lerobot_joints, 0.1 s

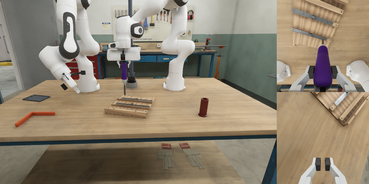R joints -20 1 17 156 56 40 11, 426 -319 874, -1 54 -84, 89 39 24, 9. L joints 18 -4 38 137 4 46 53, 336 -44 1004, 0 0 -100, 0 -100 0, 33. Camera 1343 5 1186, -94 4 -33, 4 100 0
{"right_j1.pos": -19.5, "right_j2.pos": 1.3, "right_j3.pos": 17.2, "right_j4.pos": 155.8, "right_j5.pos": 56.2, "right_j6.pos": 40.2, "right_j7.pos": 10.6, "right_grip.pos": 11, "left_j1.pos": 17.7, "left_j2.pos": -4.2, "left_j3.pos": 37.9, "left_j4.pos": 136.7, "left_j5.pos": 4.0, "left_j6.pos": 46.4, "left_j7.pos": 52.7, "left_grip.pos": 41}

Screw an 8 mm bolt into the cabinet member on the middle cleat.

{"right_j1.pos": -22.5, "right_j2.pos": 0.6, "right_j3.pos": 13.6, "right_j4.pos": 157.3, "right_j5.pos": 48.8, "right_j6.pos": 38.4, "right_j7.pos": 5.8, "right_grip.pos": 12, "left_j1.pos": 17.7, "left_j2.pos": -4.2, "left_j3.pos": 37.9, "left_j4.pos": 136.7, "left_j5.pos": 4.2, "left_j6.pos": 46.2, "left_j7.pos": 52.5, "left_grip.pos": 0}
